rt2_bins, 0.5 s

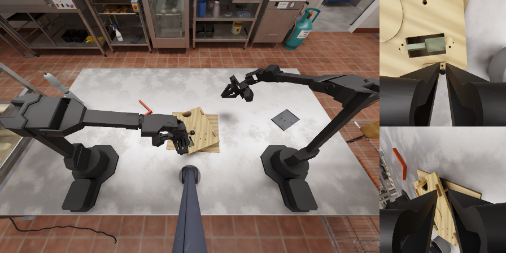R 417 -190 875, -7 76 -65, -5 -65 -76, 12. L 140 21 845, 5 -19 -98, -98 -22 -1, 6. Head 0 60. Camera -93 0 1412, 50 0 -87, 0 -100 0

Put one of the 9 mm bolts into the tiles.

0 132 87 119 104 75 171 210 128 128 123 128 128 128 255 128 128
